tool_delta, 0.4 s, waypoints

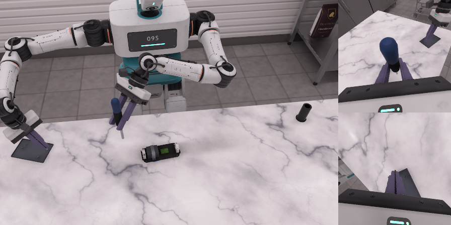R -511 1002 684, 25 97 4, -71 21 -67, 2. L -192 849 678, -46 72 -53, -75 1 66, 30. Base. Camera 1821, 0 76 66, 100 0 0

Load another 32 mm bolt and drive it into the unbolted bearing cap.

R560433516531529467498 L500500499500501500470 B500500500
